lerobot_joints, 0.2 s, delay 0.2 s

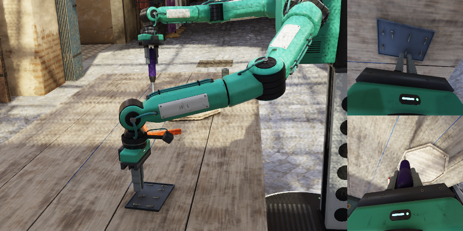R joints 81 32 -79 76 -88 86 -92, 697 -159 213, -3 23 -97, -71 -69 -14, 33. L joints 43 63 -43 54 72 -81 -22, 563 717 36, 0 0 -100, 12 99 0, 9. Torso joints 645. Base. Camera 268 1773 589, 17 -94 -31, -99 -16 -5
{"right_j1.pos": 81.3, "right_j2.pos": 32.2, "right_j3.pos": -79.3, "right_j4.pos": 76.2, "right_j5.pos": -87.5, "right_j6.pos": 86.0, "right_j7.pos": -91.7, "right_grip.pos": 30, "left_j1.pos": 42.6, "left_j2.pos": 62.7, "left_j3.pos": -42.7, "left_j4.pos": 54.3, "left_j5.pos": 72.0, "left_j6.pos": -81.0, "left_j7.pos": -22.5, "left_grip.pos": 8, "t1.pos": 644.9, "forward.pos": 0.0, "left.pos": 0.0, "turn_left.pos": 0.0}

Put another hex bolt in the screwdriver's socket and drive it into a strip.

{"right_j1.pos": 81.2, "right_j2.pos": 32.1, "right_j3.pos": -79.3, "right_j4.pos": 76.5, "right_j5.pos": -87.5, "right_j6.pos": 85.9, "right_j7.pos": -91.4, "right_grip.pos": 21, "left_j1.pos": 42.7, "left_j2.pos": 62.4, "left_j3.pos": -42.8, "left_j4.pos": 53.8, "left_j5.pos": 71.9, "left_j6.pos": -80.9, "left_j7.pos": -23.2, "left_grip.pos": 9, "t1.pos": 645.0, "forward.pos": 0.0, "left.pos": 0.0, "turn_left.pos": 0.0}
